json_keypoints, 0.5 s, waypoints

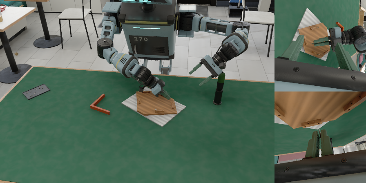R 545 175 830, -14 65 -75, -98 -22 -1, 6. L 575 317 984, 33 -72 -61, -26 -70 67, 69. Base. Camera 1770 258 1752, -79 -17 -59, -18 98 -4
{"right": {"points": [562.1, 96.7, 919.4, 558.1, 177.7, 830.0, 532.6, 171.9, 829.8]}, "left": {"points": [534.8, 403.2, 1057.4, 563.2, 286.4, 1013.5, 585.9, 348.2, 953.7]}, "base": [0.0, 0.0, 0.000]}

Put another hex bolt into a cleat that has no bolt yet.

{"right": {"points": [562.3, 111.6, 900.2, 554.2, 192.9, 811.7, 534.6, 188.9, 812.1]}, "left": {"points": [534.4, 402.8, 1058.0, 562.8, 285.9, 1014.3, 585.6, 347.8, 954.5]}, "base": [0.0, -0.5, 0.000]}
